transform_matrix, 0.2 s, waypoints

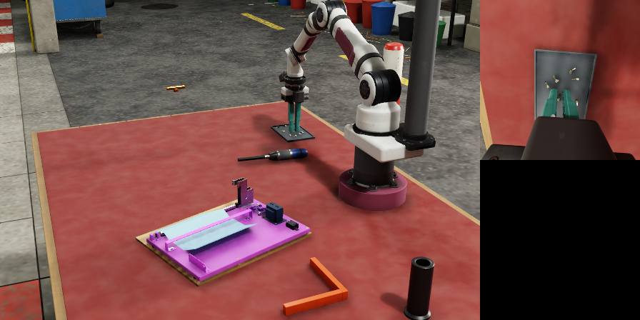R -10 -501 780, 0 0 -100, 100 -3 0, 9. Camera 795 1218 1456, -31 -87 -38, -94 34 -2
matrix: 0.034 0.999 -0.001 -0.010 0.999 -0.034 0.000 -0.501 0.000 -0.001 -1.000 0.780; gripper: 0.009

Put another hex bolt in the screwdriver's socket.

matrix: 0.026 1.000 0.001 -0.010 1.000 -0.026 -0.003 -0.501 -0.003 0.001 -1.000 0.777
